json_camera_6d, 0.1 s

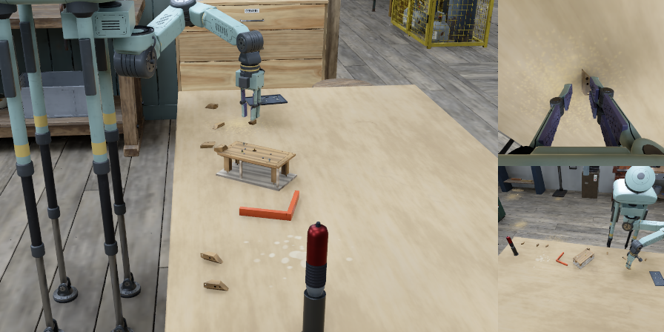R 3 -184 2175, 0 91 41, 86 21 -47, 30. Base. Camera 760, 0 -91 -41
{"arm": {"position": [0.003, -0.184, 2.175], "rotation": [0.513, -0.352, 0.783, 0.859, 0.211, -0.468], "gripper": 0.030}, "base": [0.000, 0.000, 0.000]}

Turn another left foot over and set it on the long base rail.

{"arm": {"position": [0.004, -0.179, 2.181], "rotation": [0.513, -0.354, 0.782, 0.859, 0.210, -0.468], "gripper": 0.030}, "base": [0.000, 0.000, 0.000]}
